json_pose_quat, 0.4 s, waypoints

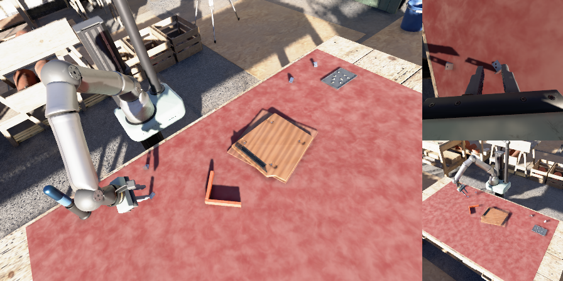R 476 -176 60, -18 52 -84, 93 -18 -31, 30. Base. Camera 1002 -105 808, -57 27 -77, 58 80 -15
{"arm": {"position": [0.476, -0.176, 0.060], "rotation": [0.273, -0.764, -0.578, -0.088], "gripper": 0.030}, "base": [0.000, 0.000, 0.000]}

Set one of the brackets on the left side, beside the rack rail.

{"arm": {"position": [0.475, -0.175, 0.060], "rotation": [0.153, -0.899, -0.409, -0.015]}}
